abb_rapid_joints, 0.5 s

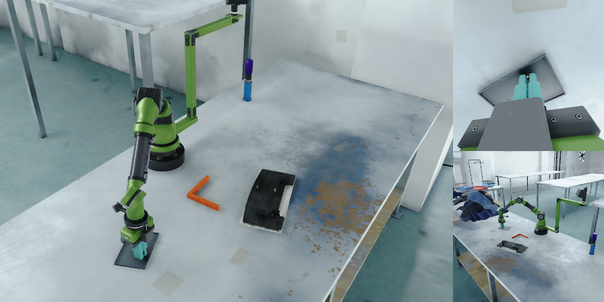R joints 52 48 -6 79 -11 61 -80, 291 -423 16, 0 -1 -100, 9 -100 1, 6. Camera 996 -1009 1005, -47 68 -56, 81 58 3
MoveAbsJ [51.8,48.5,-5.8,79.4,-11.0,61.0,-80.5], vmax, fine, tool0;
g_MoveTo 6.0;

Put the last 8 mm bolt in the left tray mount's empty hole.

MoveAbsJ [54.3,42.6,-3.8,87.4,-12.0,58.8,-88.4], vmax, fine, tool0;
g_MoveTo 0.0;
